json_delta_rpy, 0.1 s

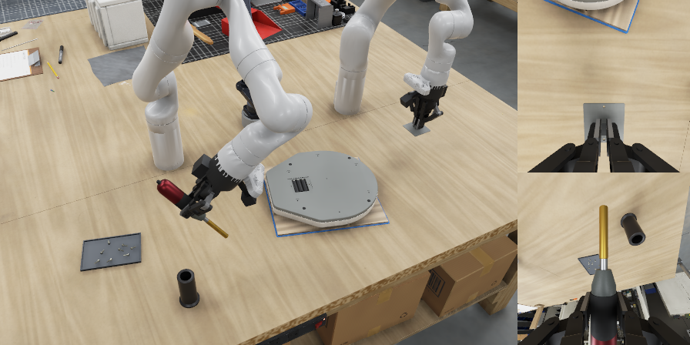R 489 -389 997, -28 -57 -77, 87 -49 4, 33. L 356 372 884, -4 -2 -100, -100 -4 4, 7. Camera 1199 -571 1741, -67 32 -67, 44 90 0

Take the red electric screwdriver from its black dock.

{"right": {"position": {"x": -4.3, "y": 2.7, "z": -1.7}, "rotation": {"roll": 2.1, "pitch": -0.9, "yaw": -3.3}, "grip": 0.23}, "left": {"position": {"x": 5.2, "y": -21.0, "z": 1.4}, "rotation": {"roll": -0.2, "pitch": 0.3, "yaw": -1.0}, "grip": 0.00}}
